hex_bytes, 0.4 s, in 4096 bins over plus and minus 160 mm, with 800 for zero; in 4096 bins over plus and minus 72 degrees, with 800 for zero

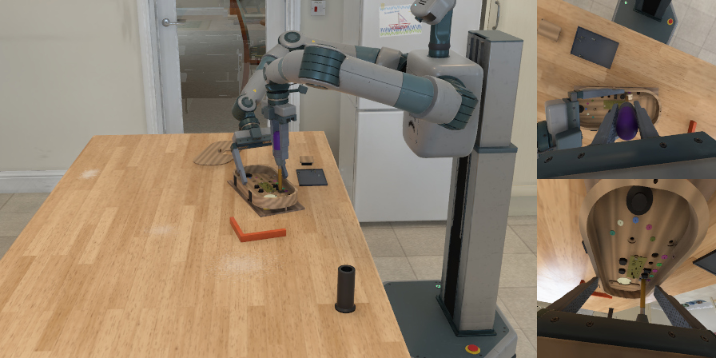R -19 734 1906, 26 70 -66, 93 0 37, 128. L 31 653 1900, 4 100 2, 53 0 -85, 34. Base. Camera 1562, 0 36 93, 100 1 0

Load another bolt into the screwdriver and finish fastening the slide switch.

80080080080080080000C7E3821800800800800CF1800800800
